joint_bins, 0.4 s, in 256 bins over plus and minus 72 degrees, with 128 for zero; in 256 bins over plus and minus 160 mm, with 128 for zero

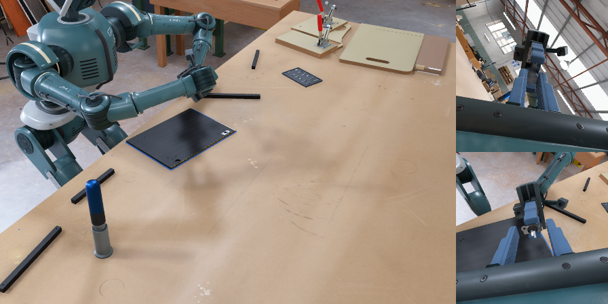R joints 86 13 -72 62 -43 91 -105, 454 61 216, -56 66 -50, 50 75 43, 44. L joints 79 55 -114 123 90 58 -147, 443 79 203, 55 -66 50, -67 1 75, 17. Torso joints 256. Base. Camera 1249 -1188 991, -39 72 -58, 87 48 2

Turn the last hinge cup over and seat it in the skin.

128 128 128 129 128 128 128 101 128 128 128 128 128 128 128 0 128 128 128 128
